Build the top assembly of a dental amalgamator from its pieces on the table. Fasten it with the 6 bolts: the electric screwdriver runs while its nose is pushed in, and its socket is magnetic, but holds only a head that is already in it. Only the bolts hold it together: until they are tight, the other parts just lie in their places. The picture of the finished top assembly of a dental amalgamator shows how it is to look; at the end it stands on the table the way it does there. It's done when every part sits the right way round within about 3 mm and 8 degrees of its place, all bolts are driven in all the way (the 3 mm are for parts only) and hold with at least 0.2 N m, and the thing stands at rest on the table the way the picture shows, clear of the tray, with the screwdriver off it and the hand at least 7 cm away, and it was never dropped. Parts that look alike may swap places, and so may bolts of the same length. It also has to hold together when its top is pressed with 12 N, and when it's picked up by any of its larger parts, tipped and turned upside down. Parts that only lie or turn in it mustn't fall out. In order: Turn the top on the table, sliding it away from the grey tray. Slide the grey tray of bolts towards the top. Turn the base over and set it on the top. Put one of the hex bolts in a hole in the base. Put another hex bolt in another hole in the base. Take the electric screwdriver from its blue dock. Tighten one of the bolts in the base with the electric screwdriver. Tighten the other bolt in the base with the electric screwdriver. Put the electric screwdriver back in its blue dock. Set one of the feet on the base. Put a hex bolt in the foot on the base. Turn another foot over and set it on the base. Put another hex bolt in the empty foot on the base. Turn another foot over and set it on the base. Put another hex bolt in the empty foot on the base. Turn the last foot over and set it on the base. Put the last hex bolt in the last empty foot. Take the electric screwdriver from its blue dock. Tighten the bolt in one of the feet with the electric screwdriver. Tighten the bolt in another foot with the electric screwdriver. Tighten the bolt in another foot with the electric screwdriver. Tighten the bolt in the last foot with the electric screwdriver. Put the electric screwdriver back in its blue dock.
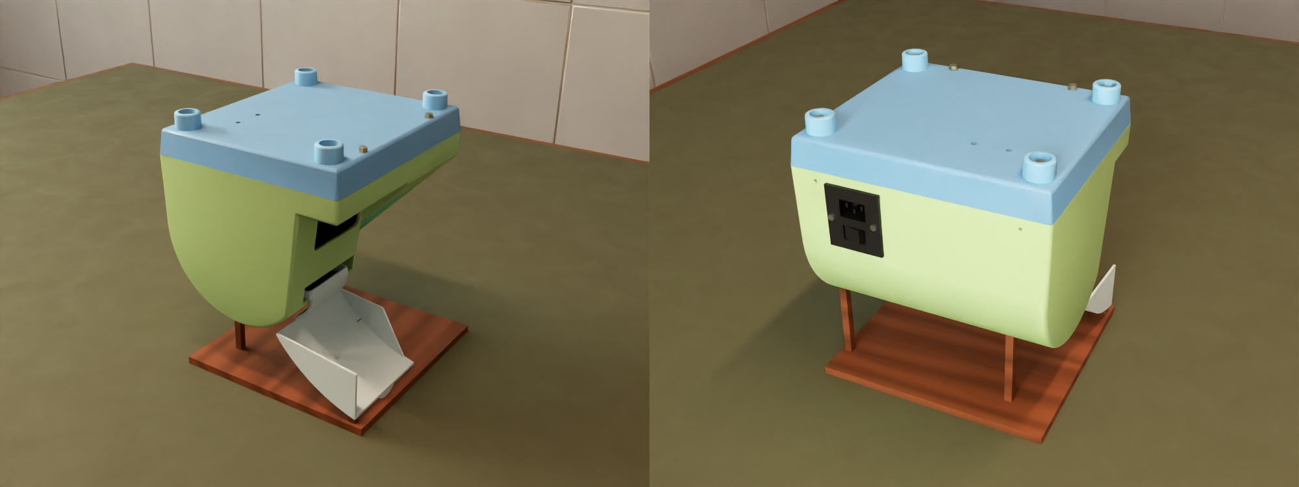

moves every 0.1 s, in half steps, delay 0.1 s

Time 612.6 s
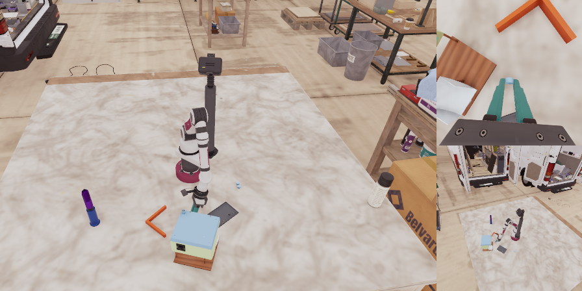C538 R476814500471593476475516595018

R430504501512512530500
R442506503511510524500
R455510503510508517500
R468516502508506514500
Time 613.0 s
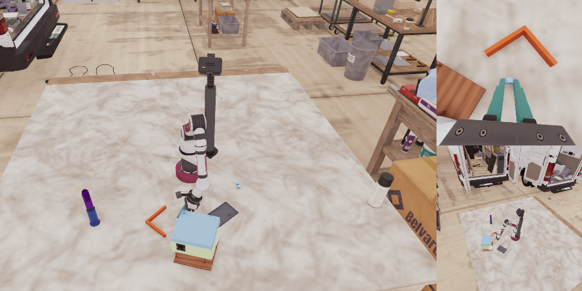C538 R461815500453587487480504598018

R480516500506504508500
R491514500
R497510499
R500504500498500501515
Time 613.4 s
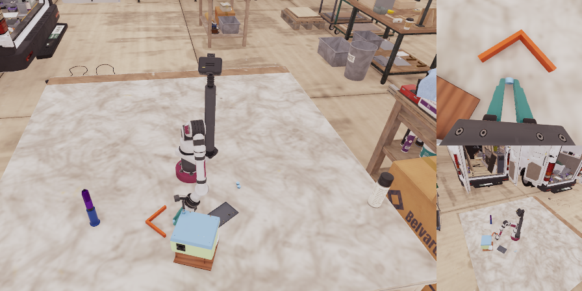C538 R458818501448585492483499598018

R502500499500500500511
R502500499500500500500
R500500500
hold
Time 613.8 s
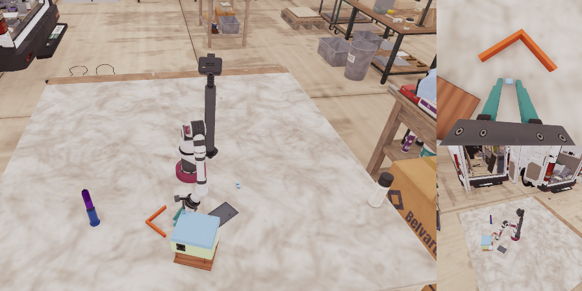C538 R458818500448585491483499598029

R500500500502500495500
R500498500504500489500
R500496500502500481500
R501496502504500474500
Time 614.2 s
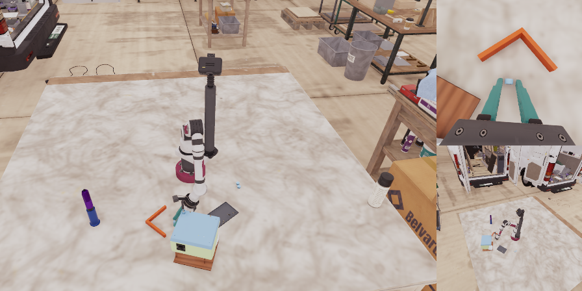C538 R458818501453588493483499598029

R500496500506500471500
R498496501506500471500
R497496499505500473500
R499498498504500476500
